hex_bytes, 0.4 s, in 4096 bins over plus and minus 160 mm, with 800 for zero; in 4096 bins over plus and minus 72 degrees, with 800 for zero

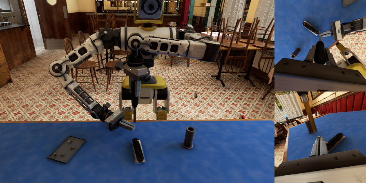R -18 517 662, 88 12 -46, -47 1 -88, 4. L -6 325 661, 0 100 0, -54 0 84, 31. Base. Camera 588, 1 44 90, 100 -2 0

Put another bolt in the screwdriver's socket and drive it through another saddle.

800800800800800800F1F82F80083F800800800FFF800800800
